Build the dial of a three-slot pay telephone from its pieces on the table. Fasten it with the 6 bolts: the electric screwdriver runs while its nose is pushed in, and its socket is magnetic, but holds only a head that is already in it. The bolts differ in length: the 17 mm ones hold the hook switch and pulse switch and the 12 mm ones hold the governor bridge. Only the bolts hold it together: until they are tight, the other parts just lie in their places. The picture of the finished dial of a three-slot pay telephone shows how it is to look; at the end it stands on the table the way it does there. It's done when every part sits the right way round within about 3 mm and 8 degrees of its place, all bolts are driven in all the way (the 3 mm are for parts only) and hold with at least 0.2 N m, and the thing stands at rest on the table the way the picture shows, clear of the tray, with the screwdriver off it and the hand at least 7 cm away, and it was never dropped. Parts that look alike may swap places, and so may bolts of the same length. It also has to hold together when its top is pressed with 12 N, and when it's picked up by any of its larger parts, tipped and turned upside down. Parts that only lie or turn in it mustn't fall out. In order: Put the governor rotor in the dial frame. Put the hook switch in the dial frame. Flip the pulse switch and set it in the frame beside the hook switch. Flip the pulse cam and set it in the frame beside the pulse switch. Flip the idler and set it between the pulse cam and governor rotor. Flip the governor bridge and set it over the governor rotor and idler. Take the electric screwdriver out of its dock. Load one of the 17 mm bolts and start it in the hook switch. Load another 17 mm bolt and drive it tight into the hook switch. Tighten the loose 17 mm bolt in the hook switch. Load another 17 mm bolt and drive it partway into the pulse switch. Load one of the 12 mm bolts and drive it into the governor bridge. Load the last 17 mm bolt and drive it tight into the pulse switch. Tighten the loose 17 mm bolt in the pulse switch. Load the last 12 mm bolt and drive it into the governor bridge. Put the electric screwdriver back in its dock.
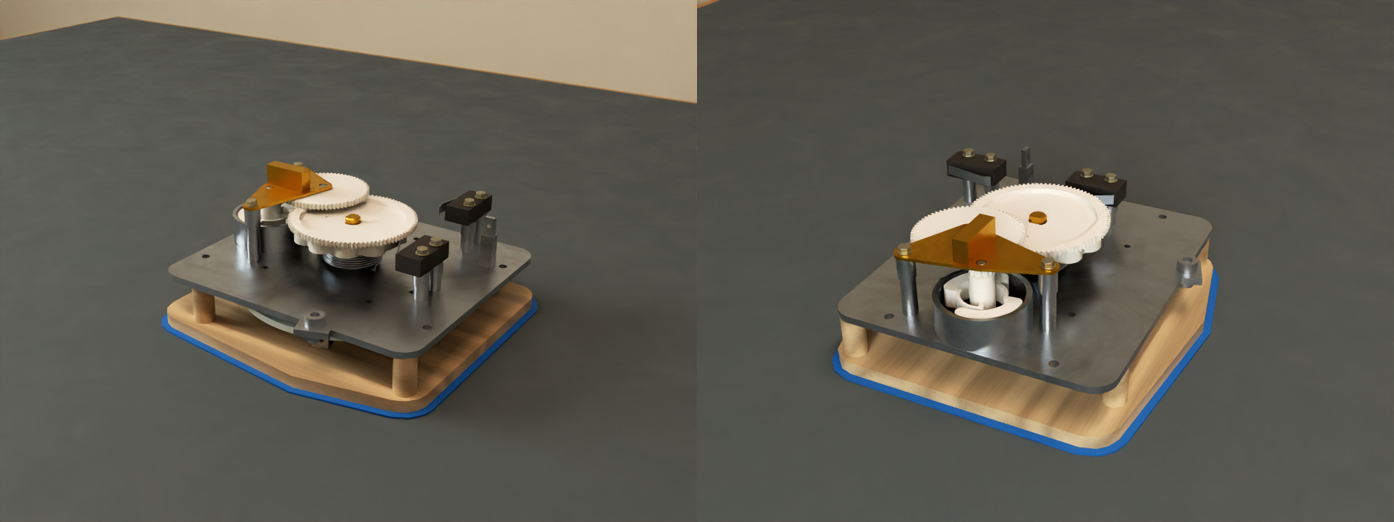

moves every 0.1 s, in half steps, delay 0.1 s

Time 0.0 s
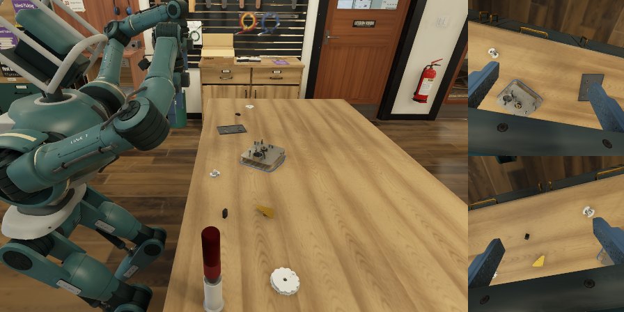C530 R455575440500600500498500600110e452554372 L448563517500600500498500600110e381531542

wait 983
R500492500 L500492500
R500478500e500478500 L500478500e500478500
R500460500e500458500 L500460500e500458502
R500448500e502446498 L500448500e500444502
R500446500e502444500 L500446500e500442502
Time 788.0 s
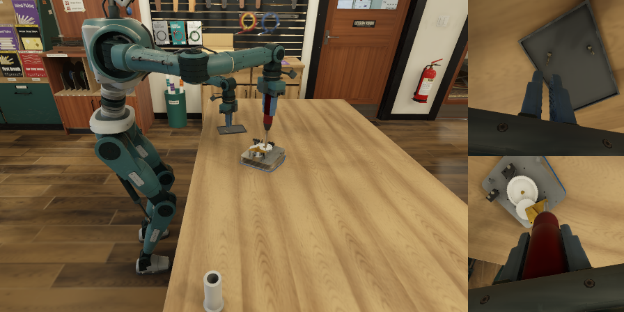C530 R531594491500600500552500414035e469542450 L492643572500600500548500588010e434582622

hold
hold
hold
hold
hold
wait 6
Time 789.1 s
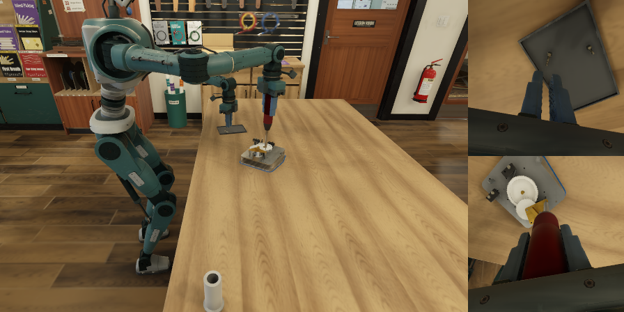C530 R531594491500600500552500414035e469542450 L492643572500600500548500588010e434582622

hold
hold
hold
hold
hold
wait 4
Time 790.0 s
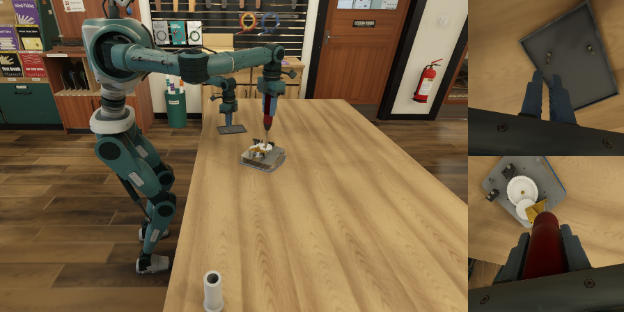C530 R531594491500600500552500414035e469542450 L492643572500600500548500588010e434582622

hold
hold
hold
hold
hold
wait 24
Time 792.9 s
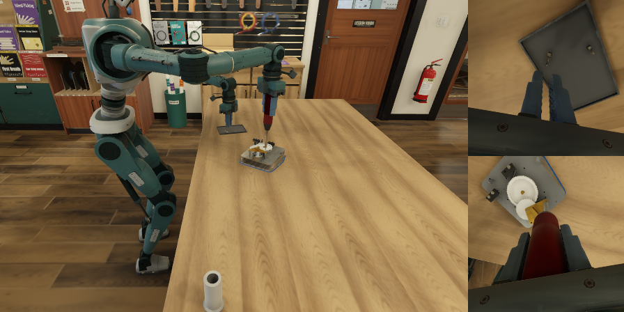C530 R531594491500600500552500414035e469542450 L492643572500600500548500588010e434582622

hold
hold
hold
hold
hold
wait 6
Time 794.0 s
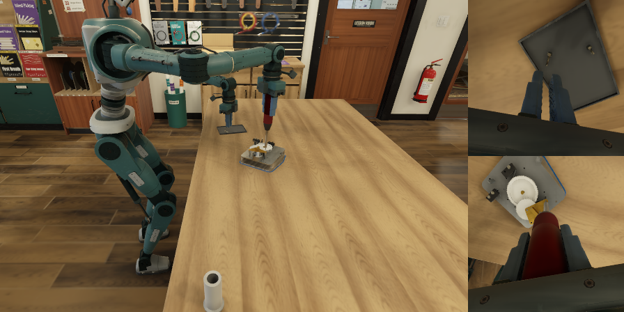C530 R531594491500600500552500414035e469542450 L492643572500600500548500588010e434582622

hold
hold
hold
hold
hold
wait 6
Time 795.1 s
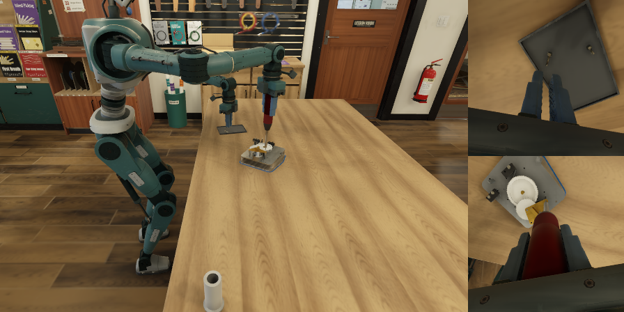C530 R531594491500600500552500414035e469542450 L492643572500600500548500588010e434582622

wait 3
R500500500
R500502500
R500506500
R500506502
R500506502
R500504502
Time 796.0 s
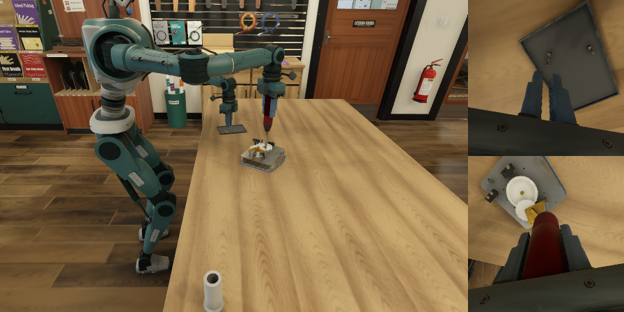C530 R531595491500600500552500414035e469543450 L492643572500600500548500588010e434582622

R498504500
R498504500
R500504498
R500502500
R500500500
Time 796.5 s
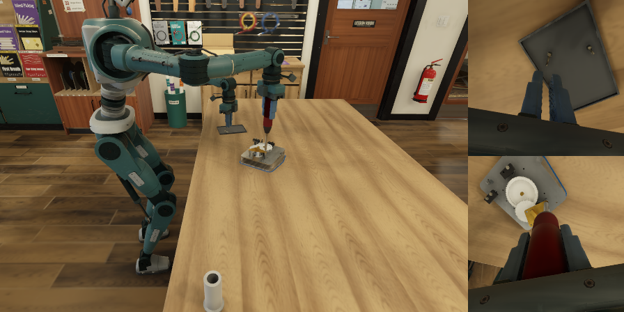C530 R531597492500600500552500414035e469544450 L492643572500600500548500588010e434582622

hold
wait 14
R498500500
R498504500
R500508500
R500510500
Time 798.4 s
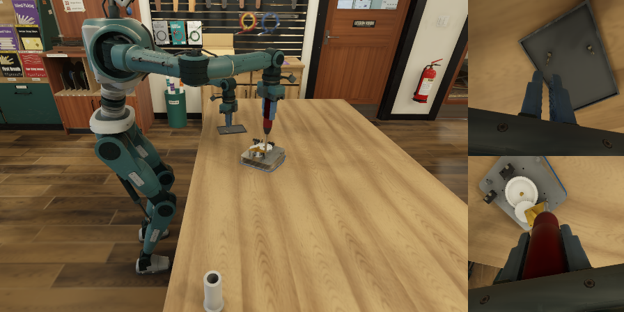C530 R531598492500600500552500414035e469544450 L492643572500600500548500588010e434582622

R500510500
R500510500
R500510500
hold
hold
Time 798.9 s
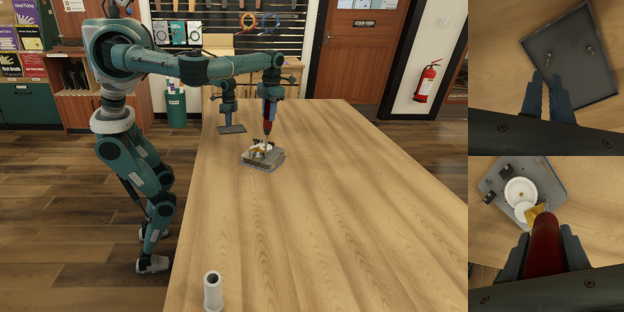C530 R531599492500600500552500414035e469544450 L492643572500600500548500588010e434582622

hold
hold
R500508500
hold
hold
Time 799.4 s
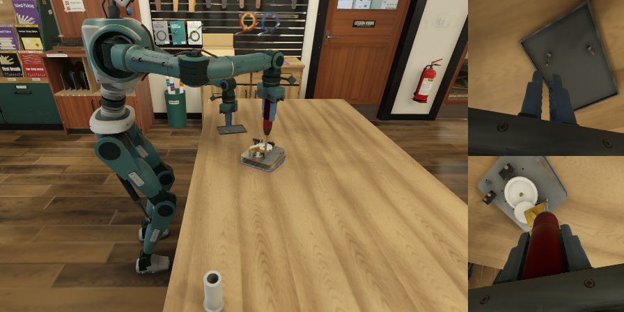C530 R531599492500600500552500414035e469545450 L492643572500600500548500588010e434582622

R500508500
R500510500
hold
hold
hold
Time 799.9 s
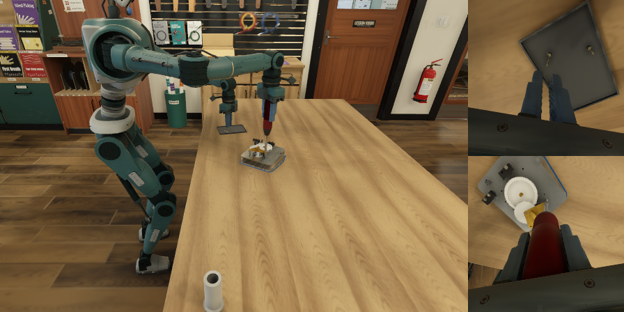C530 R531599492500600500552500414035e469545450 L492643572500600500548500588010e434582622

hold
hold
R500510500
hold
hold
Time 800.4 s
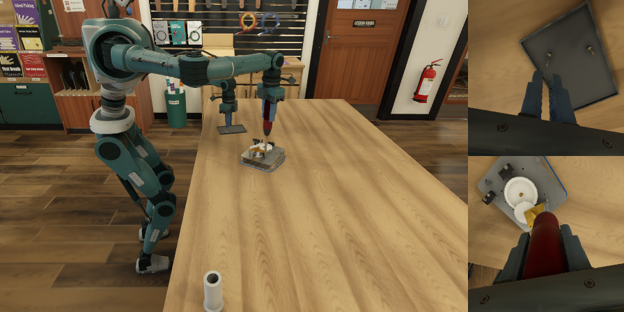C530 R531599492500600500552500414035e469545450 L492643572500600500548500588010e434582622

hold
hold
hold
hold
R500510500
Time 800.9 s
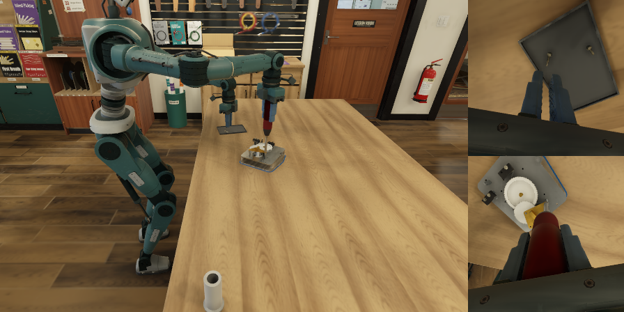C530 R531599492500600500552500414035e469545450 L492643572500600500548500588010e434582622

hold
hold
R500510500
hold
hold
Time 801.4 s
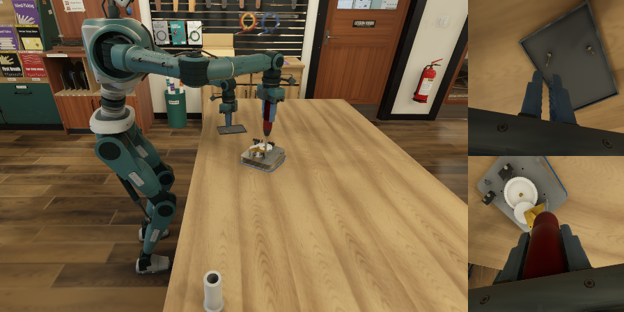C530 R531600492500600500552500414035e469545450 L492643572500600500548500588010e434582622

hold
hold
hold
R500510500
hold
